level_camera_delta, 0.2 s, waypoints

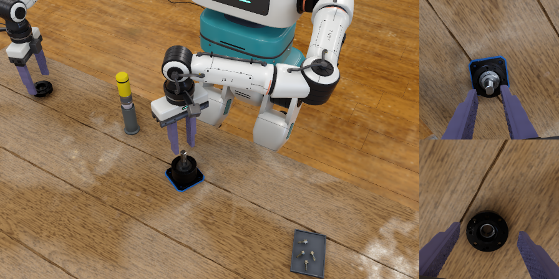R -556 901 1071, 0 100 0, 15 0 99, 88. L -65 816 718, 0 100 0, -83 0 -55, 36. Base. Camera 945, 0 74 67, 100 0 0

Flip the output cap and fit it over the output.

R502511498500486500500 L500500500 B500500500
